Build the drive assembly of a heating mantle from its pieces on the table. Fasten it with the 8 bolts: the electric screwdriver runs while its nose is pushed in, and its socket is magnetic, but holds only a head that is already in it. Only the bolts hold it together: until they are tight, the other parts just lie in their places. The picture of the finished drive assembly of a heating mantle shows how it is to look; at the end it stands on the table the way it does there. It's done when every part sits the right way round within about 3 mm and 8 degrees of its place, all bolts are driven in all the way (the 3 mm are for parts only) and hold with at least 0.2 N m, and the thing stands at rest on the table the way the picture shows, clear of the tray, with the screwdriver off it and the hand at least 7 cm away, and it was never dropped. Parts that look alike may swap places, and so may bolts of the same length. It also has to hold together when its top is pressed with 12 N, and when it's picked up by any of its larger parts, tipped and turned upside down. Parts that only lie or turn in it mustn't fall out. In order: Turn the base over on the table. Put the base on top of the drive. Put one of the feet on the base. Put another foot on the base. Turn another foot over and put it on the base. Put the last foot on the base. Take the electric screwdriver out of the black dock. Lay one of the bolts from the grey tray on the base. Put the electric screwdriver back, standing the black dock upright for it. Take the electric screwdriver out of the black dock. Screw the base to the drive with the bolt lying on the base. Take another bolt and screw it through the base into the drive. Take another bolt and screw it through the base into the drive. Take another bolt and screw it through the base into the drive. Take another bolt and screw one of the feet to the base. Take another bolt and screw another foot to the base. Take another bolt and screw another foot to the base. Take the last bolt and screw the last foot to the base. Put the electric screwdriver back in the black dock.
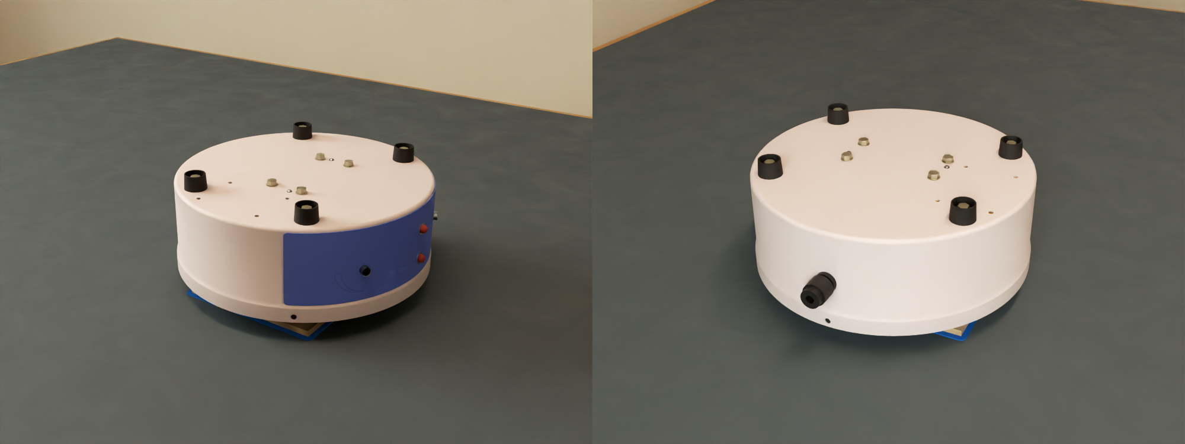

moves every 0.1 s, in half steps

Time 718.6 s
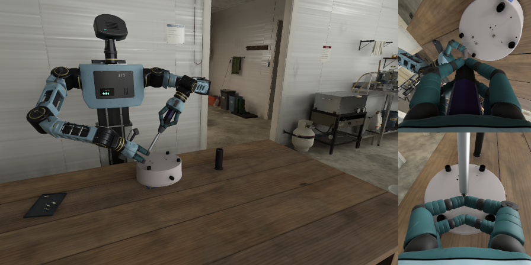C517 R445603495565557550561500421000t519495609i519505609m481505608r481495608e338561493 L464568510452580464587549493000t519508629i519492629m481493629r481509629e508535602

L498500500479538484500
L498498502479538484500
L497498504479538484500
L497498504479538484500
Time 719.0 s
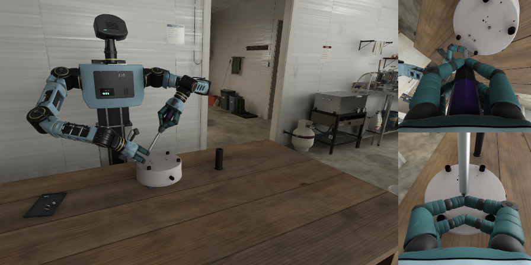C517 R446603495565557550561500421000t519495609i519505609m481505608r481495608e338561493 L464568510451580465587540469000t519508629i519492629m481493629r481509629e508535602

L496500501479538484500
L496498501478538486500
L496498499478538486500
L496496499479538484500
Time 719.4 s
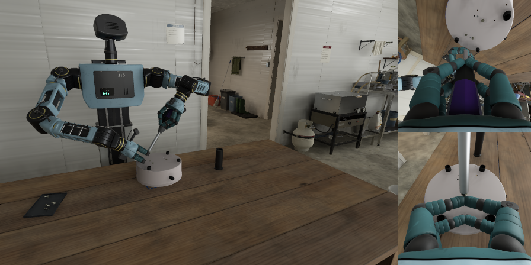C517 R445603495565557550561500421000t519495609i519505609m481505608r481495608e338561493 L464568510450580466578524443000t519508629i519492629m481493629r481509629e508536602

L498498500479538484500
L498496502477540483500
L497496504479540484500
L497498504478536486500
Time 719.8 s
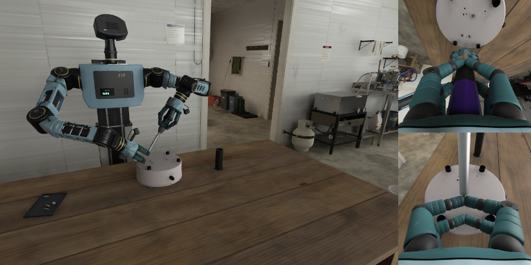C517 R446603495565557550561500421000t519495609i519505608m481505608r481495608e338560493 L464569510450580467563508423000t519508629i519492629m481493629r481509629e508536601

L496498501486524489500
L496500501493512495500
hold
L496500501
hold
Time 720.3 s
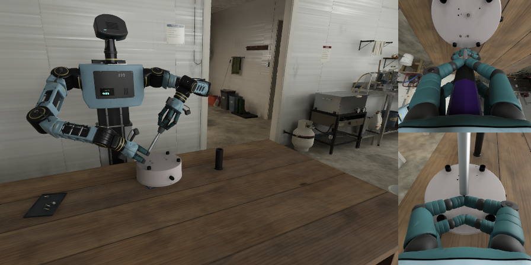C517 R445603495565557550561500421000t519495609i519505608m481505608r481495608e338561493 L464569509451580467557502418000t519508629i519492629m481493629r481509629e508537601

hold
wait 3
Le493528493
hold
hold
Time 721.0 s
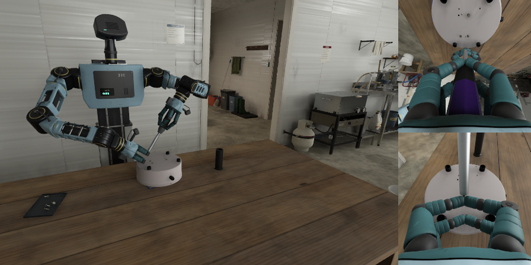C517 R445603495565557550561500421000t519495609i519505608m481505608r481495608e338561494 L464569509451580467557502418000t519508629i519492629m481493629r481509629e507539600

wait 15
Ri500486487
hold
hold
hold
hold
hold
Rt500508493i500489490m500489490r500512490
Rt500503498i500496497m500496497r500504497
Rt500499500i500501500m500501500r500499500
Rt500497500i500503500m500503500r500497500
Rt500494500i500506500m500505500r500495500
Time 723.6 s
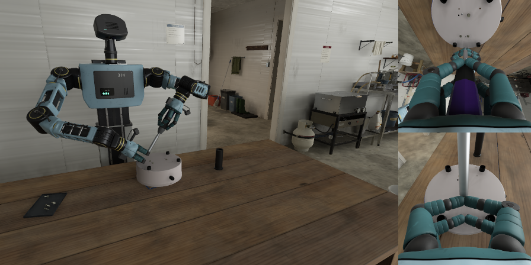C517 R446603495565557550561500421000t519493609i519506608m481508609r481493609e338561493 L464569509451580467557502418000t519508629i519492629m481493629r481509629e507540600

R498500502t500491500i500509500m500508500r500492500
Rt500492500
Rt500496500
hold
hold
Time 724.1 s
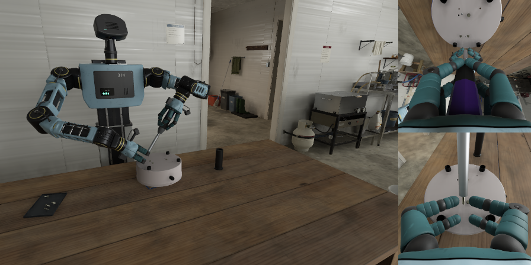C517 R446603495565557550561500421014t519485609i519514608m481515609r481485609e338561493 L464569509450580467557502418000t519508629i519492629m481493629r481509629e507540600

R496498501i500501501 L500496502
R492492498 L505488507502498500500
R487486493 L508478512506494499500
R480478490 L506476513515484497500
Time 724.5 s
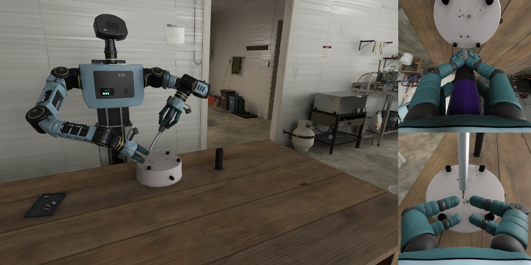C517 R445602495565557550561500421014t519485609i519515609m481515609r481485609e338560493 L465567510451581468559504420000t519508629i519492629m481493629r481509629e507539601

R474474487502500500500 L498480510524474494500
R471478484507506507500 L493484507528468493500
R471488482513514519500 L491488504528466491500r500478488
R460498476522526533500 L493490505526466491500
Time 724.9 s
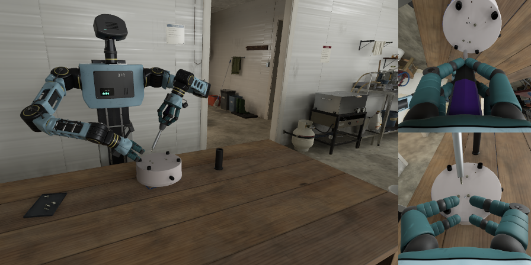C517 R440599492565558550558506419014t519485609i519515609m481515609r481485609e334558492 L465565512459587472572512432000t519508629i519492629m481493629r481509629e507538597

R449504470530538547500 L495492505526466491500t499488494
R438504463536550556500 L495494507524464490500
R434504461537556560500 L493496507524464490500
R433506456537560560500 L491496506523464488500
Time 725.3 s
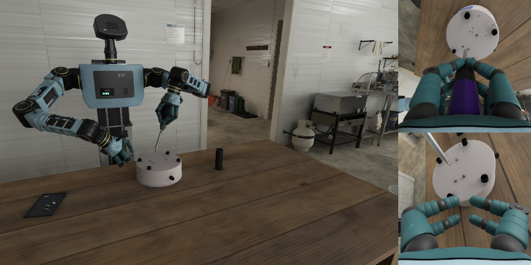C517 R429600485557569545521541411014t519485609i519515609m481515609r481485609e329553489 L464565513471593480587517454000t520508628i519492629m481493629r481508629e507537591

R431506456535562560500 L491496506523464488500
R431508456531564559500 L491498504521462488500
R431506458527568558500 L491498506519462487500r500478488
R430508462526570556500 L491500504519462485500
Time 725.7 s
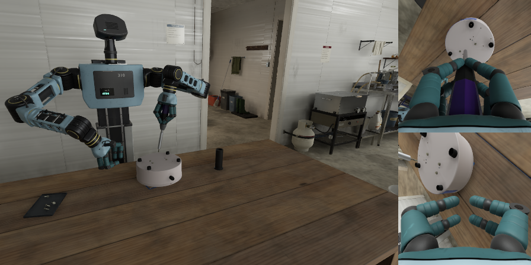C517 R417601478547580538469555423014t519485609i519515609m481515609r481485609e324547487 L463565514482597487596515478000t520508628i519492629m481493629r481508629e506536585

R430508462524572556500 L491500506517462485500
R430512460522574553500 L489504502517462485500e491486464
R432516460518574552500t500499500i500501500m500501500r500499500 L490506500515462485500e492480466
R432518460515576550500 L492512500513466486500
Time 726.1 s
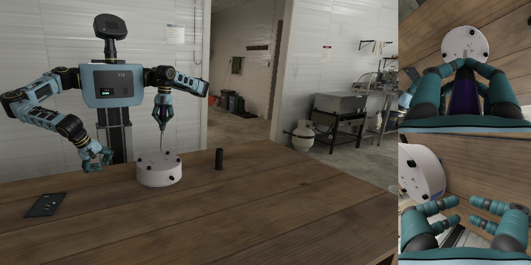C517 R405603471535588531423546455015t519485609i519515609m481515609r481485609e320542486 L462566514493600494600507502000t520508628i519492629m481493629r481508629e504534579

R430520460513578549500r500498500 L493520503508474489500e496486481
R431522458509582549500t500499500m500501500r500499500 L497526504505484493500
R431524458507582546500i500501500m500501500r500499500 L499530504
R431522458504582544500t500499500m500501500r500499500 L501520504
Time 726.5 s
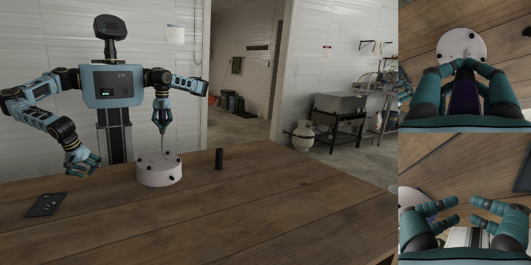C517 R393607463522595522402522503017t519483609i519516609m481516609r481484609e317540486 L461571514498600497599502512000t520508628i519492629m481493629r481508629e503533577

R428522460500584543500t500499500i500502500m500502500
R428524460496584540500r500499500e494486499
R430526460494586540500t500499500r500498500
R435528459491586537500t500499500
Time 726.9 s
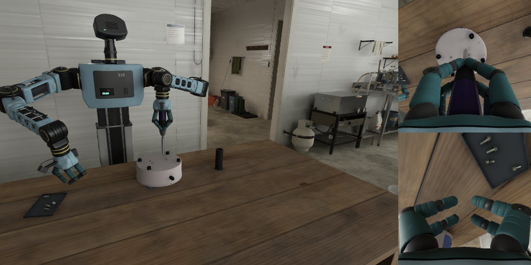C517 R381612455507599513415499552020t519482609i519518610m481518609r481482609e315538486 L462572514498600497599502512000t520508628i519492629m481493629r481508629e504533577

R437530459489586535500t500498500i500501500m500501500 L498498502
R435530459484586531500
R430532460482586531500i500502500m500502500r500499500
R430532460478586528500m500501500
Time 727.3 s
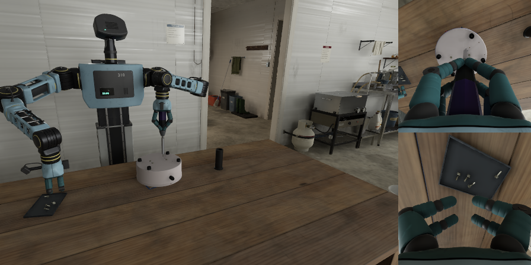C517 R370618447492600505454492589023t519481609i519519610m481519609r481481609e315538487 L461572514498600497599502512000t520508628i519492629m481493629r481508629e504533577

R434532463477584526500
R447536471478568520500
R459540480483550515500
R476544489490528508500
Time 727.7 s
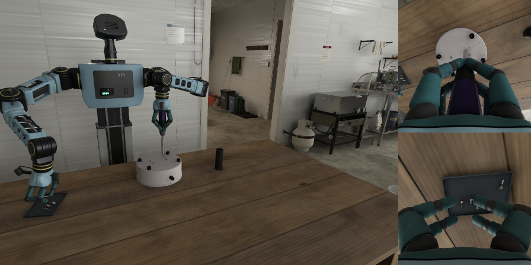C517 R361624441481598499490499600023t519481609i519520610m481520609r481481610e315540487 L461572514498600497599502512000t520508628i519492629m481493629r481508629e504533577

R487542495495512505500
R494528499
R498512502
R500502502498500500500
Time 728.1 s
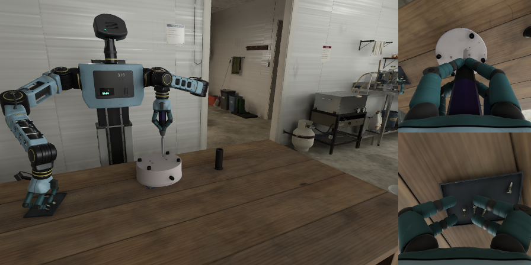C517 R360630440479598498496501600023t519481609i519520610m481520609r481481610e318543487 L461572514498600497599502512000t520508628i519492629m481493629r481508629e504533577

hold
hold
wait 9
L501498504
L503498507
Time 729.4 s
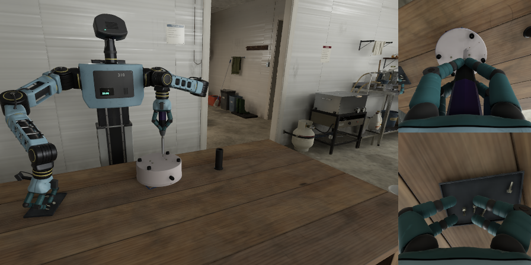C517 R360630440479598498496501600023t519481609i519520610m481520609r481481610e318543487 L461572514498600497599502512000t520508628i519492629m481493629r481508629e504533577

L503502507
L501506504
L499508504
L500508502
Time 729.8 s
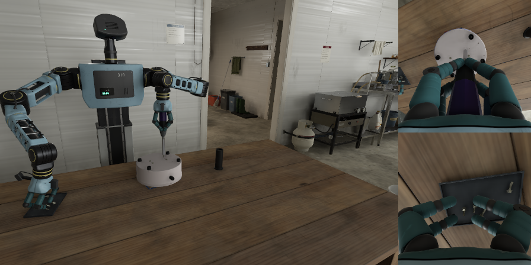C517 R360630440479598498496502600023t519481609i519520610m481520609r481481610e318543487 L462573515498600497599502512000t520508628i519492629m481493629r481508629e504534578

L500506502
L500506502
hold
hold
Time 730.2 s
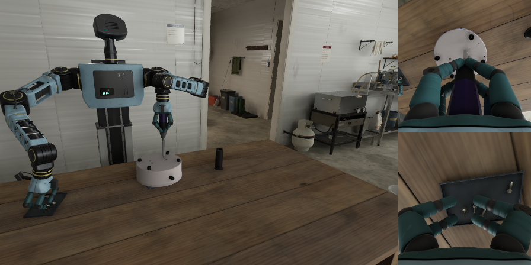C517 R360630440479598498496502600023t519481609i519520610m481520609r481481610e318543487 L462575515498600497599502512000t520507628i519492629m481493629r481508629e504534578

L500500502
hold
hold
L499498504
hold
